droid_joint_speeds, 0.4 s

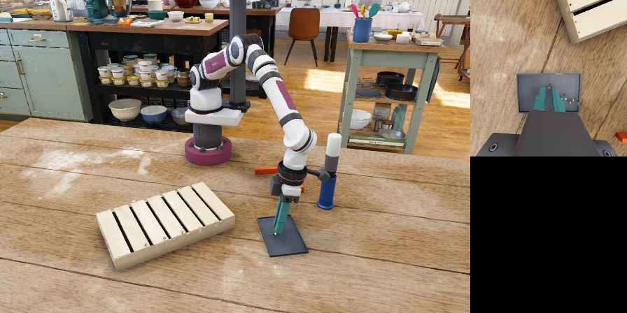R joints -42 57 71 -27 65 102, 388 302 795, 4 -14 -99, -95 -30 1, 12. Camera 1113 360 1376, -86 -20 -47, -23 97 0

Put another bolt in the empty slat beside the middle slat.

[0.00, 0.04, -0.03, 0.01, 0.01, 0.23, 0.85]
